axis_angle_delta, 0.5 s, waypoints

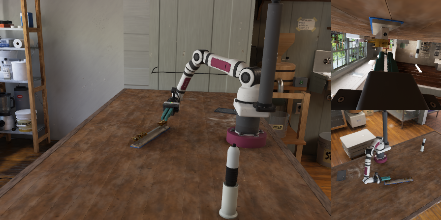R 373 -95 63, 19 95 -24, -98 20 0, 6. Camera 251 1308 470, 8 -96 -25, -100 -9 2

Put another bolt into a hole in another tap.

position: 1.4 -0.3 -0.8; rotation: -0.01 -0.13 -0.99 0.3; gripper: 0.6
